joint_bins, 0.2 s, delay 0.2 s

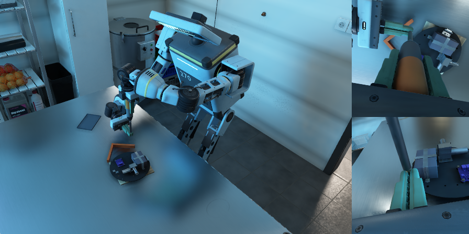R joints 50 8 -20 72 93 -76 100, 530 -7 106, 0 98 -19, 100 0 0, 2. L joints 111 7 -78 75 86 -102 67, 529 0 274, -1 0 -100, 0 100 0, 34. Torso joints 445. Base. Camera 1127 1029 1113, -53 -60 -60, -77 64 5

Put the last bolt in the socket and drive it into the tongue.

128 128 128 128 128 128 128 1 130 126 129 123 129 126 125 0 128 128 128 128
